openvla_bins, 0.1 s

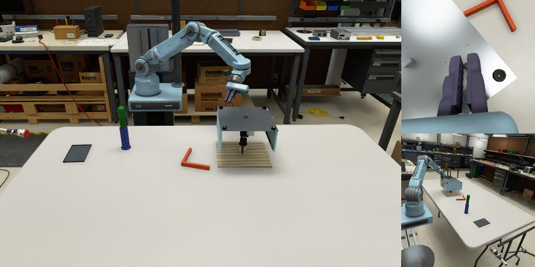R 125 -158 1427, -39 86 -32, -88 -24 41, 6. Base. Camera 811, 1 -87 -49

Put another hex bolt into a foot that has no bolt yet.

146 127 132 124 117 124 1 128 128 128
